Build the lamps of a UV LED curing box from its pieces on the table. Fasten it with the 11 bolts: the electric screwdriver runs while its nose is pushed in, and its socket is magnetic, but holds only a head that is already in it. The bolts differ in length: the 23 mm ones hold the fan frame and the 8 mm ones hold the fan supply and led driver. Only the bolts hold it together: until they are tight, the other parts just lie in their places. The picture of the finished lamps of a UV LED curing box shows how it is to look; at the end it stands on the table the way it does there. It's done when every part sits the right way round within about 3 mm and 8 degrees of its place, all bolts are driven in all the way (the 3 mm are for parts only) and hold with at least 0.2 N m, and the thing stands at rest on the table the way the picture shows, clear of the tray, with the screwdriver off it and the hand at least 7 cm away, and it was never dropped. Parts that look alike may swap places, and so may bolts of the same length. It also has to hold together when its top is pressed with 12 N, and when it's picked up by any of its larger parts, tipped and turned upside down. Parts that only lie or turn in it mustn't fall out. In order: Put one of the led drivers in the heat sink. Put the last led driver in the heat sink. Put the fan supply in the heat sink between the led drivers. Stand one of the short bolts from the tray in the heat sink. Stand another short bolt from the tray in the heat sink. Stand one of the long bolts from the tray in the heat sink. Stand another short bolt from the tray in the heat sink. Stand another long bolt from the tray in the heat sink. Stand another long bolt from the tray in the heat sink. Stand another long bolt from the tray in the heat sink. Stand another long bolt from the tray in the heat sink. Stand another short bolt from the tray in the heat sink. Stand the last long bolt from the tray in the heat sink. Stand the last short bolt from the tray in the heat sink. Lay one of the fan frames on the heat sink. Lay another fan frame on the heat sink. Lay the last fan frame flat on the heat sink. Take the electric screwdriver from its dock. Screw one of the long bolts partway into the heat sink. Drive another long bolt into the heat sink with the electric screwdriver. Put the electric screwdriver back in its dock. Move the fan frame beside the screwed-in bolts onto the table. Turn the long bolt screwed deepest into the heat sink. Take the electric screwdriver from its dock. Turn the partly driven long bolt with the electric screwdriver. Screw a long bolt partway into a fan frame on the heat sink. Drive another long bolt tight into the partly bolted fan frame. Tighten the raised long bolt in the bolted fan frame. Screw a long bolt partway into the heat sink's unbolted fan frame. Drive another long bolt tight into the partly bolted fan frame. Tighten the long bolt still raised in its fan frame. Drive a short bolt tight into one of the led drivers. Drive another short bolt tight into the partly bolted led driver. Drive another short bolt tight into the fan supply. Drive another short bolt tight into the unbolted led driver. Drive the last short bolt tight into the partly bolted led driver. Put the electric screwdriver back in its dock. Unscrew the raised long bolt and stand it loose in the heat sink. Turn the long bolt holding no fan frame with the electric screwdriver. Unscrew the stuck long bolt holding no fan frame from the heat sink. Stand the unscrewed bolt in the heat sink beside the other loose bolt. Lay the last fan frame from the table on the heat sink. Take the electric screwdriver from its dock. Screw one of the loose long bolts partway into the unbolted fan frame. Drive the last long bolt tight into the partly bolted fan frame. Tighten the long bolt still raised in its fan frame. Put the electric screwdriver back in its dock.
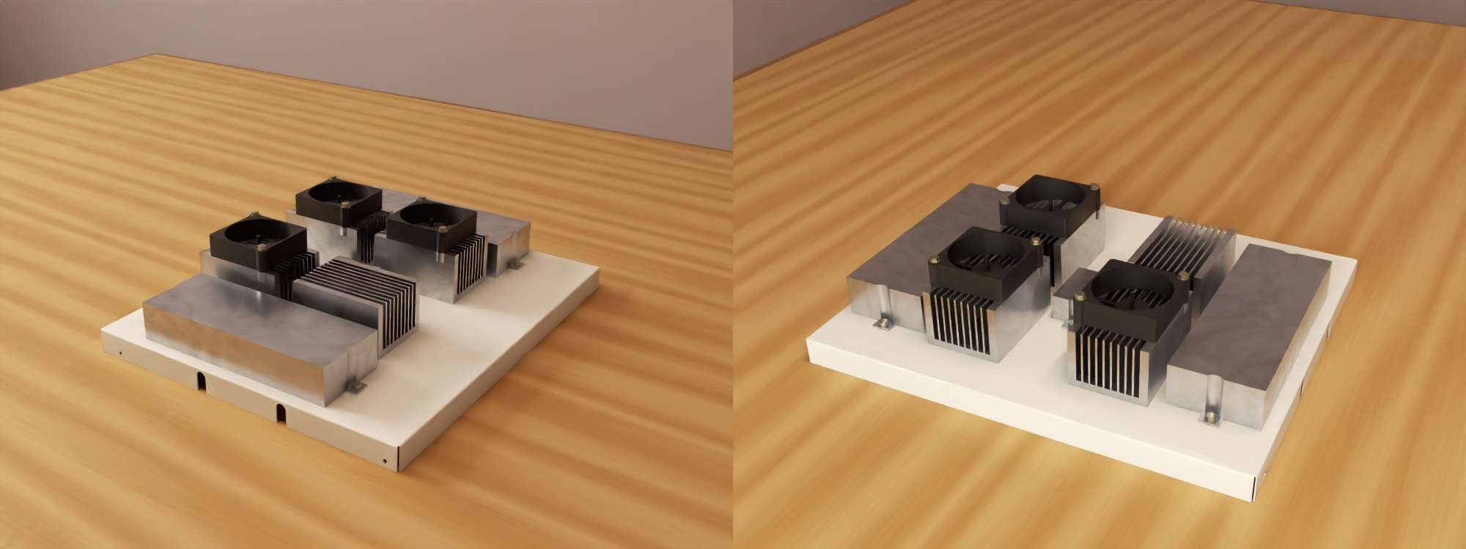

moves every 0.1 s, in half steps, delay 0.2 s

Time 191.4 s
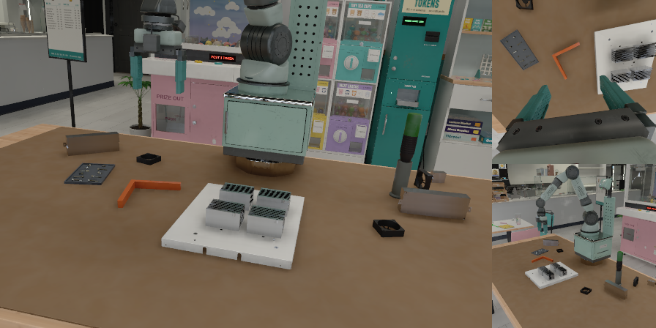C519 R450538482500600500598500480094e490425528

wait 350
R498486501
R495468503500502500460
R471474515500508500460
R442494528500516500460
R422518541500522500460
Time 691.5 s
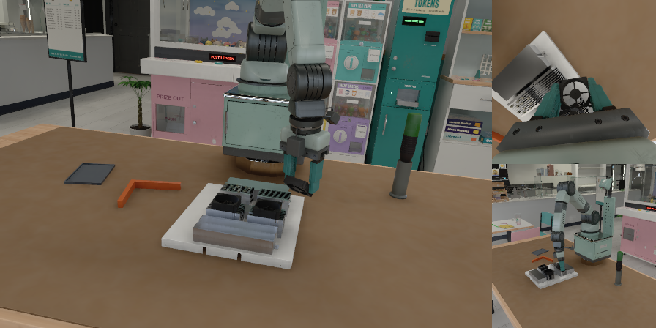C519 R533580456511598517583501445052e511452484

R464498536552462477500
R468502534552468481500
R473508528549474486500
R479520519538482491500
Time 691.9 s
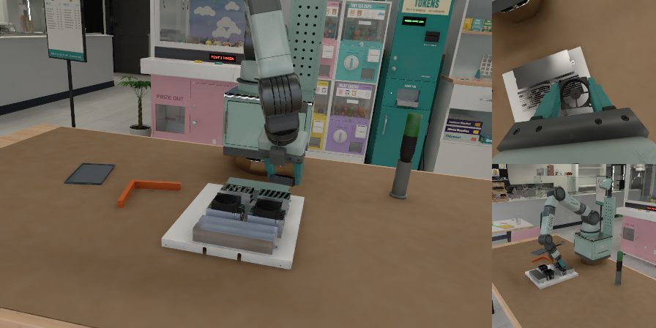C519 R525579463517583554595500470052e498465477

R486526512521488495500
R495522506509494499500
R499512503
R500506500
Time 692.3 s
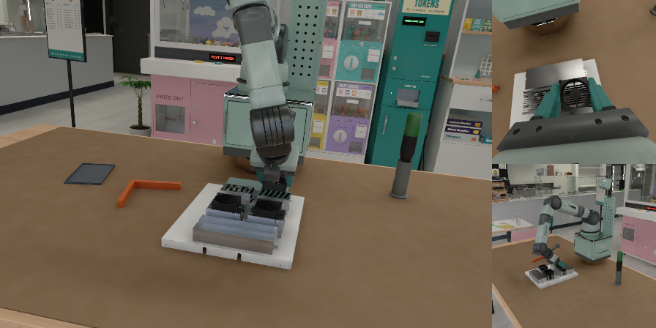C519 R522583466515571569598500479052e497476471

R500506500
R500506500
R501504502
hold
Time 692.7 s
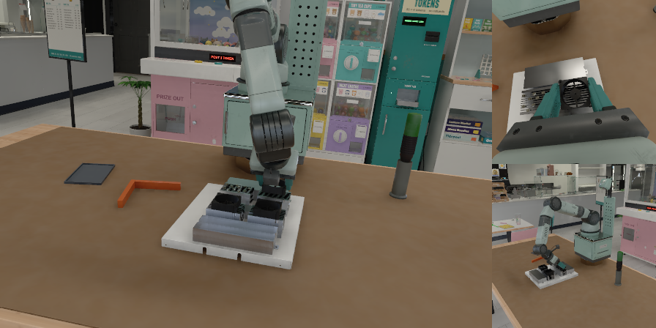C519 R522584466514571569598500479052e497477471

R502502499
hold
R500500500
hold
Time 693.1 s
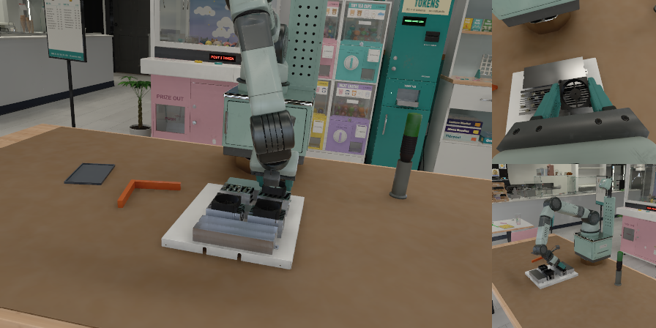C519 R522585466514571569598500479052e497478471

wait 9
R500504500
R500506500
R499508503502500499500
R499508503
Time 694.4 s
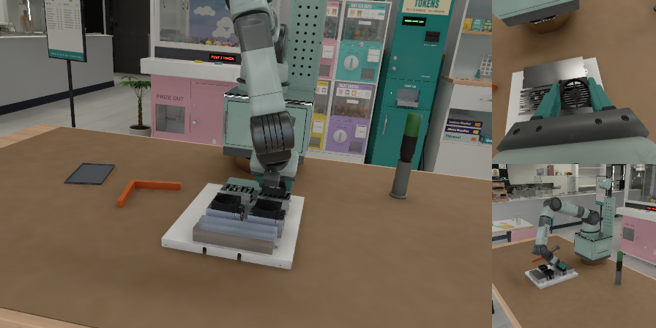C519 R522585466514571569598500479052e497478470

R501508502
R500508500
R500508500
R500508500
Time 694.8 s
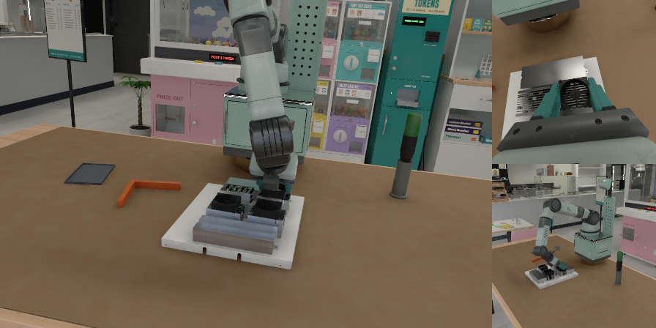C519 R522587467515570570598500479052e497479470

R500500500
hold
hold
hold
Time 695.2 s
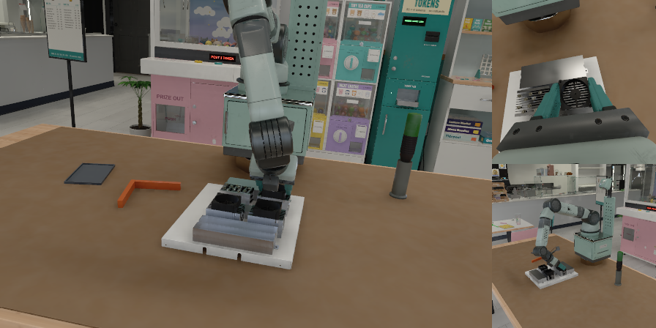C519 R522587467515570570598500479052e497479470

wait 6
R500500500500498500514
R500500500500498500509
hold
hold
hold
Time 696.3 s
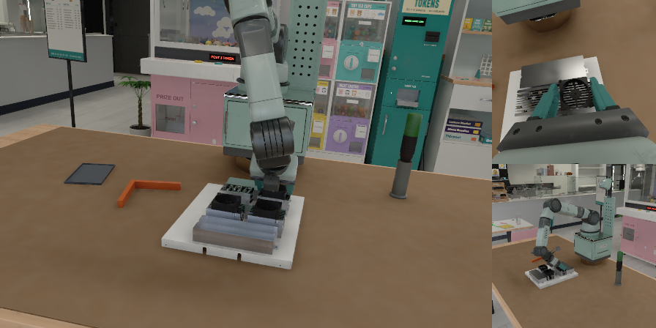C519 R522587467514570570598500480061e497480470

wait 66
R500488500
R500470500
R511452495491498501500
R529442492481492504495
R551440489465484505500
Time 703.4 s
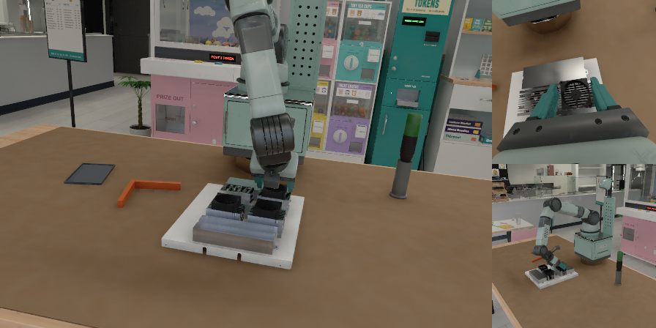C519 R522583466514570570598500480061e498474472

R568444490453476506500
R584448491449472503500
R593450495451470502500
R595452501454472500500
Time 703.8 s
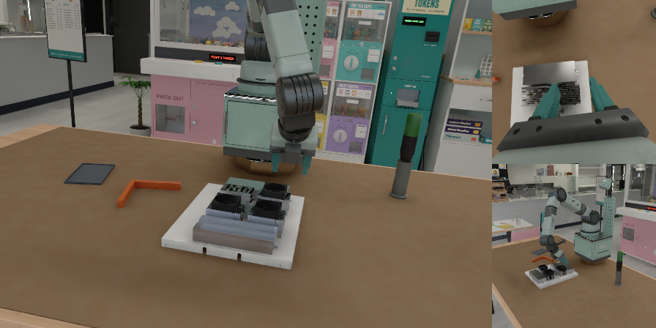C519 R534572465504587549600500493056e509454482

R595454505457472498500
R597456514462470494500
R597456521467470494500
R599456532474470494500
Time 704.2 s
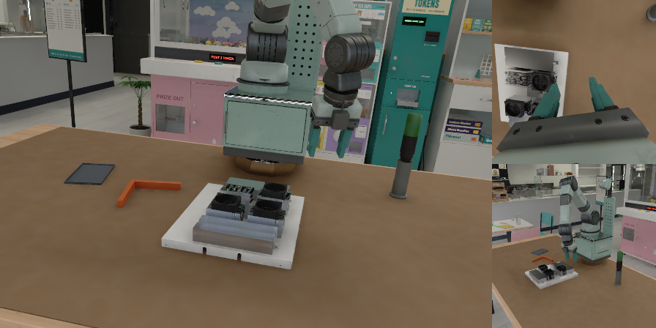C519 R553562465497598519599500514056e523440495

R599458539481472494500
R594460545488472496500
R591462552493472497500
R587462557499470498500
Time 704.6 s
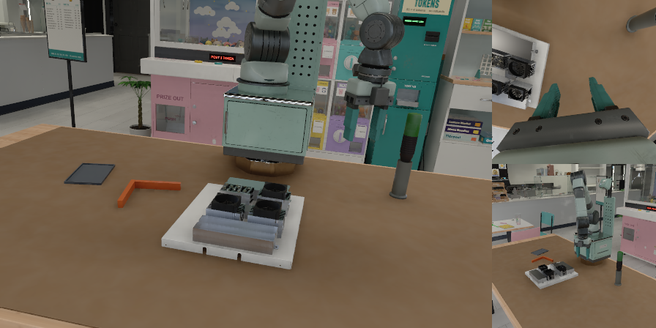C519 R573553472499600502594500534056e532434507

R586462562500470500500e522496519
R584464566500470500500
R582468570500472500500
R578472575502472499500
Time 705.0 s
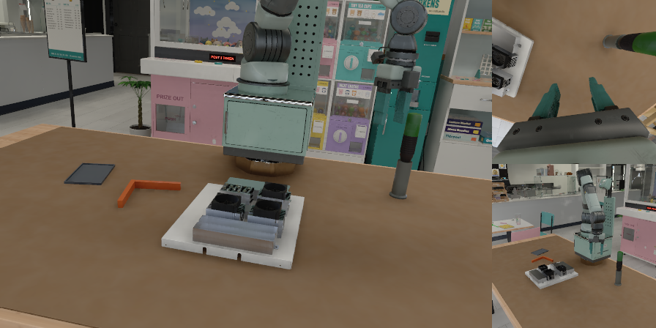C519 R591545484499600499585501553056e537432511

R570476578502472499500
R561484575500472500500
R552492569500476500500
R539506553500482500500
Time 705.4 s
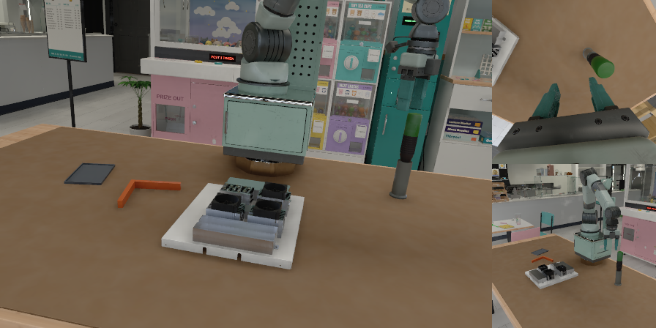C519 R606540499500600500572500569056e544432516

R519522528
R508524509
hold
R500502500
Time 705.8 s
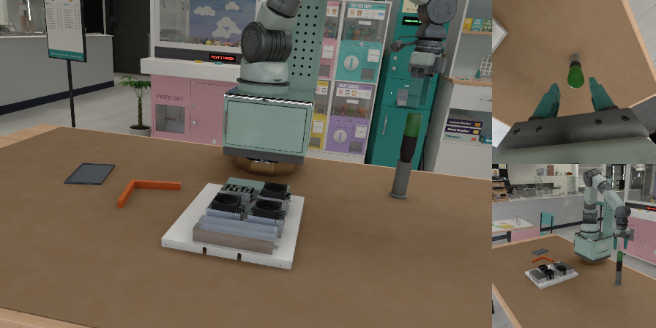C519 R613542508500600499564501576056e549434516

hold
hold
hold
hold
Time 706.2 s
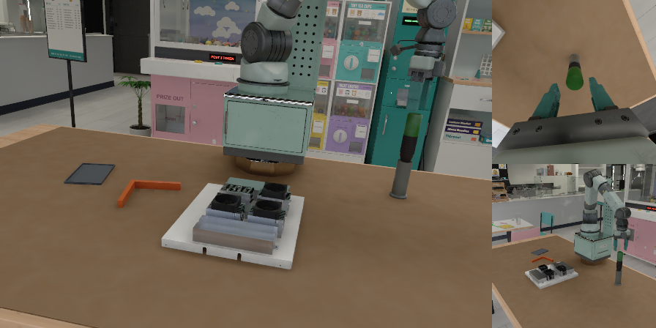C519 R613543508500600499565501576056e549434516

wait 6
R500502500
R501516502
R499536503
R499554503
R500564500
R502568499
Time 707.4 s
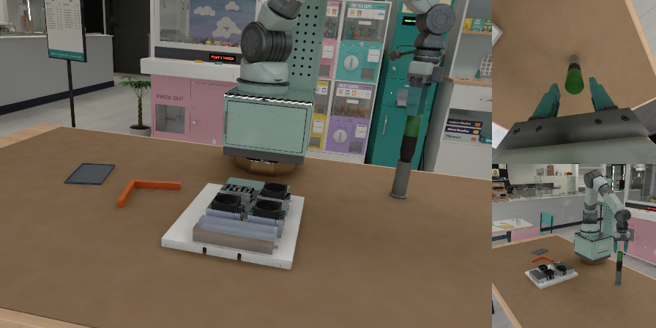C519 R613549509500600499565501576056e552437514

R500566500
R499554503
R498538501
R500522500
